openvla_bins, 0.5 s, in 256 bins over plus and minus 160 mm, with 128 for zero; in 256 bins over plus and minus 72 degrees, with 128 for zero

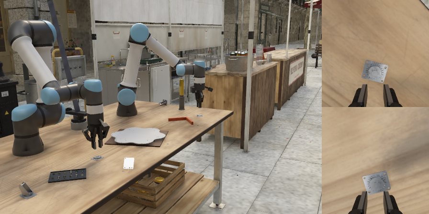R -298 170 1513, 2 97 23, -77 16 -62, 24. L 266 -21 2248, 1 98 22, 20 21 -96, 24. Camera 576, -2 -97 -23

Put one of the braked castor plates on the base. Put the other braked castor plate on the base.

128 128 128 128 128 128 71 130 134 131 128 128 128 71
